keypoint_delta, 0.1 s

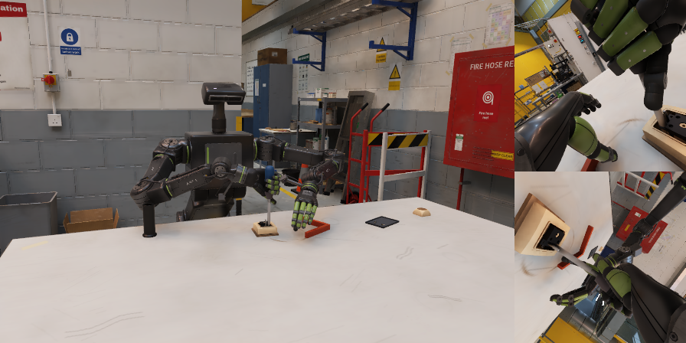R 85 316 1230, 77 27 -58, 56 15 82, 0, tips 67 95 79, 21 35 81, 5 28 68, -11 25 63, -27 39 74. L 135 419 1210, -24 88 -40, 11 44 89, 85, tips 15 3 125, 21 -97 125, 4 -97 125, -12 -98 122, -28 -97 106. Base. Camera 468, 0 19 98, 100 -1 0

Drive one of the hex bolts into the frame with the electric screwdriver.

R500505500500500500500501500t497501501i500500495m500501495r500502495l500501498 L500500500500502504499498496t500500500i500500500m500500500r500500500l500498500 B500500500
